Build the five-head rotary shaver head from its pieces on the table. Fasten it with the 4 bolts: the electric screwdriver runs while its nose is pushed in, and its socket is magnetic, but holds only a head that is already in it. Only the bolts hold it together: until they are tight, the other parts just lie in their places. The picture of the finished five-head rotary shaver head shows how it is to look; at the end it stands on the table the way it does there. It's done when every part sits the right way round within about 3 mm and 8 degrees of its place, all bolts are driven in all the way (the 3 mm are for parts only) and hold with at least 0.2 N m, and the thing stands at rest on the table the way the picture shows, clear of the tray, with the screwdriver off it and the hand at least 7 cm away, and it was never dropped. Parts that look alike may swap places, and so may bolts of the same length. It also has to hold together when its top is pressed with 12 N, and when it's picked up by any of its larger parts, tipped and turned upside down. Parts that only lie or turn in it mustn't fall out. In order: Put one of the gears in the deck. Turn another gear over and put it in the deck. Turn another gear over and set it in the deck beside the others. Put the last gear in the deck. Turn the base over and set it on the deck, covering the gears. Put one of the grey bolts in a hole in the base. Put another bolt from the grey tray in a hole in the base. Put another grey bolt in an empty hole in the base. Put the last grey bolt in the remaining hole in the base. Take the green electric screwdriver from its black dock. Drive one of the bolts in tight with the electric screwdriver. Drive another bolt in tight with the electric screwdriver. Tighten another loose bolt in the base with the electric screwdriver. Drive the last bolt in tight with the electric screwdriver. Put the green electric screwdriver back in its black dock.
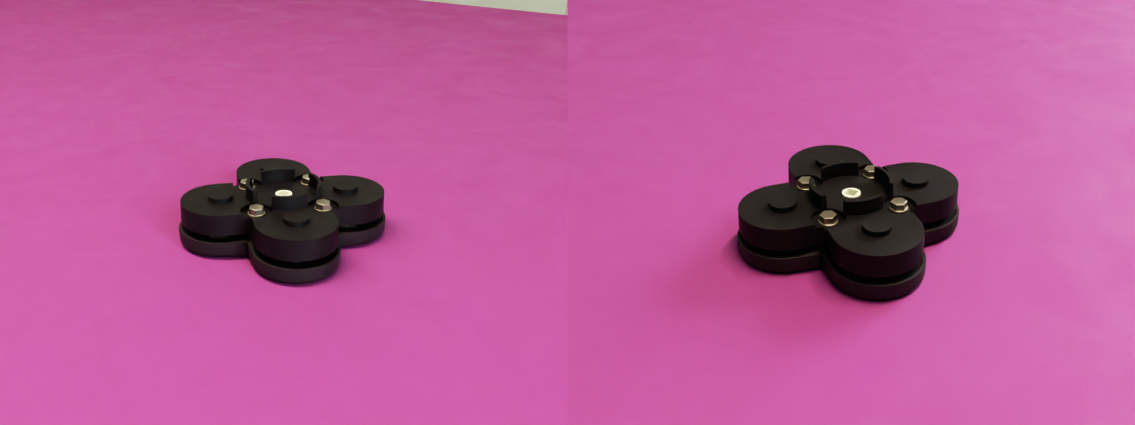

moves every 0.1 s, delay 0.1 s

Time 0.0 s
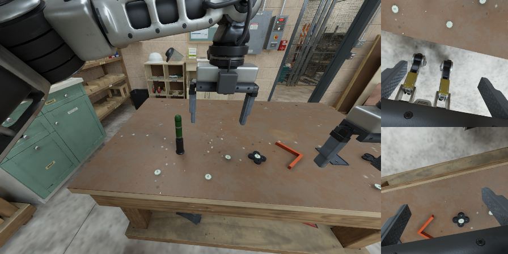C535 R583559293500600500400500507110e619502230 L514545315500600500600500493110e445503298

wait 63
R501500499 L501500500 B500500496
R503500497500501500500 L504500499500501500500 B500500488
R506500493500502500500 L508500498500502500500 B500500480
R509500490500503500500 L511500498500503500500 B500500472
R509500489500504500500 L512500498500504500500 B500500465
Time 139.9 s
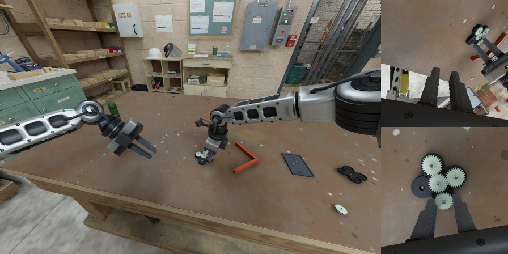C535 R519609342496600505545497589027e568523296 L465585324570571495565439546016e380548271

R499500501497500494500
hold
R500500500500500499500
R500500500
hold
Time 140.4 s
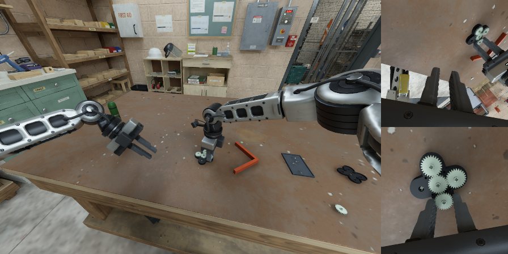C535 R518609343504600501545497589027e564524297 L465585324570571495565439546016e380548271

hold
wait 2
R500501500
hold
R500502500
R500502500
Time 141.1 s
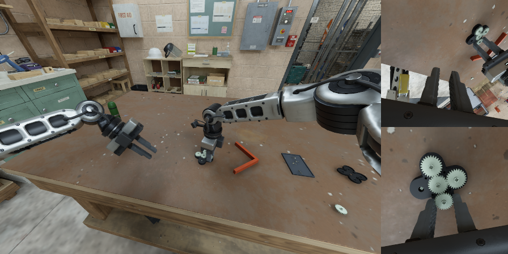C535 R518609343504600501545497589027e564524297 L465585324570571495565439546016e380548271

R500502500500500500515
R500502500500500500507
hold
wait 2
R500496500
R500492500
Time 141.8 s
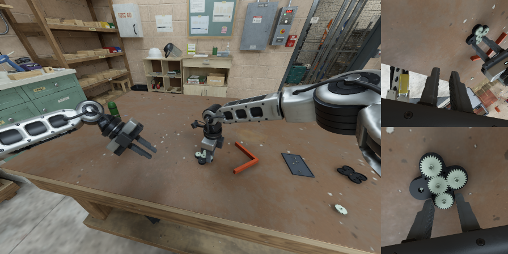C535 R518610343504600501545497589034e564524297 L465585324570571495565439546016e380548271

R500487500
R500485500
R500487500
R500491500
hold
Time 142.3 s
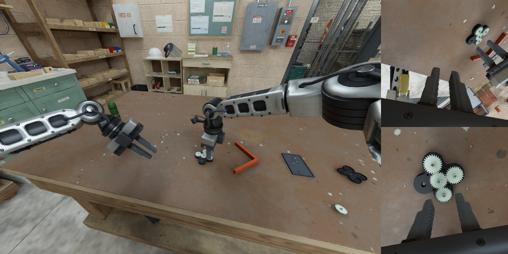C535 R518604343504600502545497589034e565520296 L465585324570571495565439546016e380548271

hold
hold
hold
R500500500
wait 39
R503500498
R509500495
R519499491500500500503
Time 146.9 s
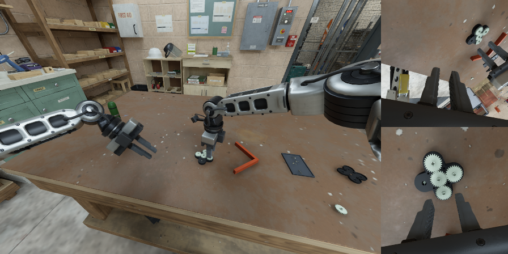C535 R519603342504600501545497589034e567520295 L465585324570571495565439546016e380548271

R530498484499500500503
R539498479499500501495
R543498476
R545497475e546496477
R546497475e548502474
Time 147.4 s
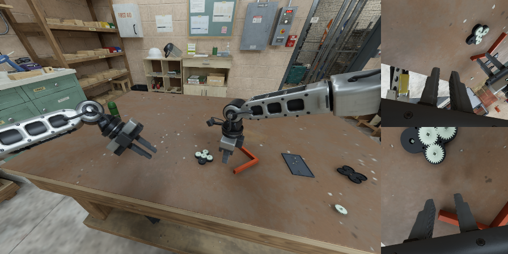C535 R538602332503600501545498589031e587515287 L465585324570571495565439546016e380548271

R546497476500500500497e547507471
R546497476499500500507e545510467
R546497476e542513464
R546496477
R545497476500500500500
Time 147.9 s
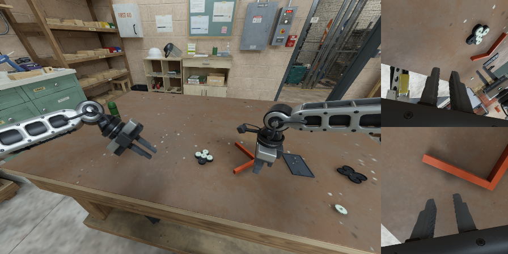C535 R562600320502600501545499589028e610520269 L465585324570571495565439546016e380548271

R545497476e531515456
R546497476499500501496
R546497476
R544496476
R544497475
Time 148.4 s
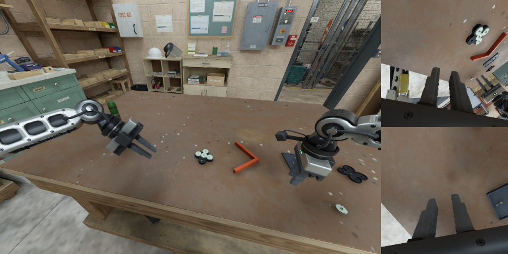C535 R587598307500600500544499590024e624528245 L465584324570571495565439546016e380548271

R545497475
R546496476
R543497479499499500497
R537502482499500500507
R527507487500500500500
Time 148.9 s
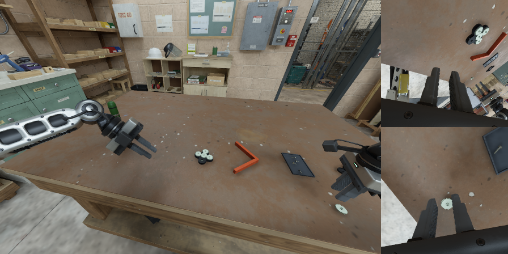C535 R610596295500600500544500590021e628537224 L465584324570571495565439546016e380548271

R515509492
R506508496
hold
hold
hold
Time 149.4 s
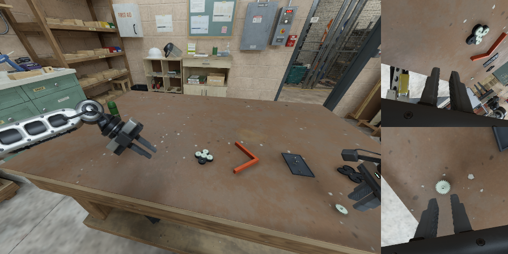C535 R616600292500600500544500590021e628538221 L465584324570571495565439546016e380548271

hold
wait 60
R500501500500501500504
R500502500500505500500
R500504500500511500506
R499506500500519500500
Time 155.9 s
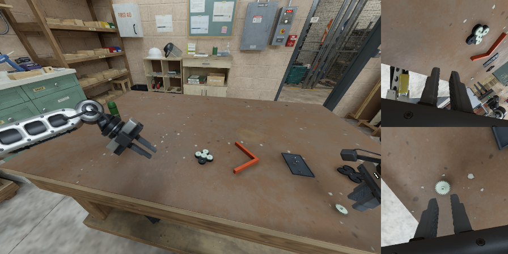C535 R616600292500600500551500586021e628538221 L465584324570571495565439546016e380548271

R498508500500525500510
R497510500500529500500
R497510499500530500504
R498510499500529500500
R498508500500525500500
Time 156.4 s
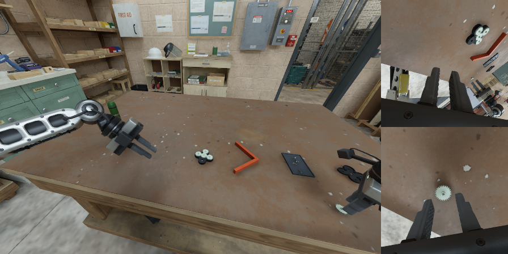C535 R614605292500600500586500550035e628538222 L465584324570571495565439546016e380548271

R499506500500519500500
R499503500500512500500
R500501500500506500500
R500500500500502500505
hold
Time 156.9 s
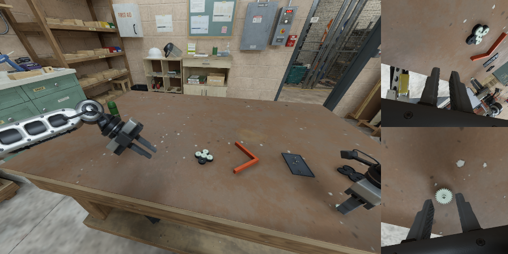C535 R614607292500600500595500532040e628538222 L465584324570571495565439546016e380548271

R500500500500499500497
hold
R500500500500500500500
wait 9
R500501500500500500503
R500502500
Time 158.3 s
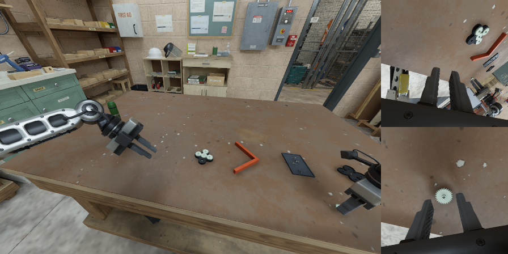C535 R614607292500600500595500532037e628538222 L465584324570571495565439546016e380548271

R501504500500500500494
R501507500
R500508500
R500507500500500500504
R500505500
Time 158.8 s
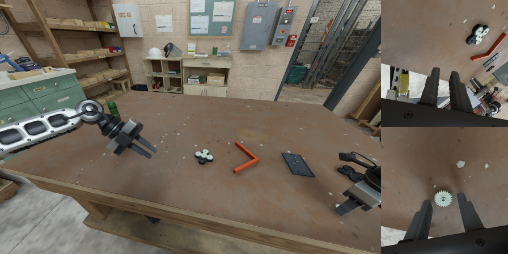C535 R614610292500600500595500532040e628538223 L465584324570571495565439546016e380548271

R499503500
R499502500
hold
hold
hold
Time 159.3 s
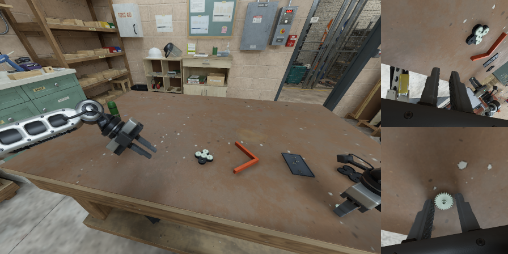C535 R614611292500600500595500532034e628538223 L465584324570571495565439546016e380548271

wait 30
R500500500500500500497
R500500500500500500509
R500500500500500500497
hold
R500500500500500500497
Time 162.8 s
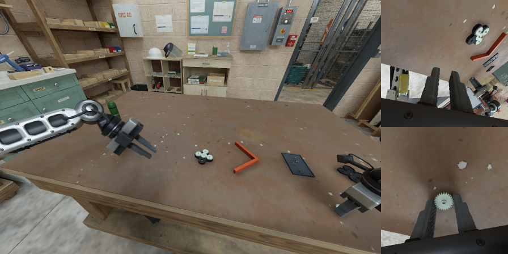C535 R614611292500600500595500532028e628538223 L465584324570571495565439546016e380548271

hold
hold
R500500500500500500496
R500500500500500500509
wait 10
R500500500500500500490
hold
hold
R500497500
R500493500
